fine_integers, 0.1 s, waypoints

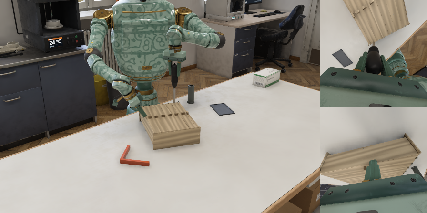R 568 -75 100, -4 51 -86, -100 -9 -1, 0. L 428 111 262, 0 0 -100, -59 -81 0, 35. Base. Camera 2092 -255 834, -90 16 -41, 17 99 0
56800,-7472,10024,-20157,18367,5415,0,42813,11147,26176,-29874,9651,20,3533,0,0,0

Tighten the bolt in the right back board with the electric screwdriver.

56761,-7428,9675,-20205,18402,5430,46,42888,11258,25807,-29795,9694,-26,26,-8,2,5
